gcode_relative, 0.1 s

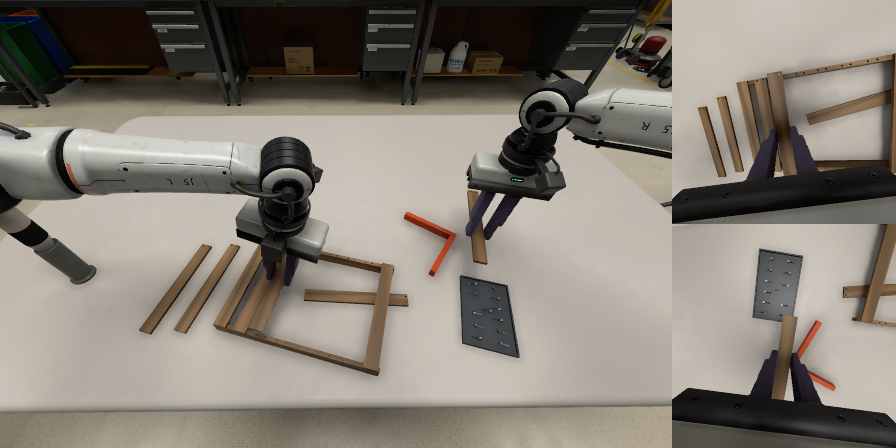R 516 -297 94, 0 0 -100, 26 97 0, 24. L 423 106 72, 5 19 -98, -25 -95 -19, 24. Base. Head 0 48. Camera 149 0 522, 67 0 -74, 0 -100 0

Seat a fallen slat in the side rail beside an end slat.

T1 G91 G1 X0.0 Y0.0 Z0.0 A0.0 B0.0 C0.0 S0.0
T2 G91 G1 X0.0 Y0.0 Z-2.5 A0.0 B0.0 C0.0 S0.0
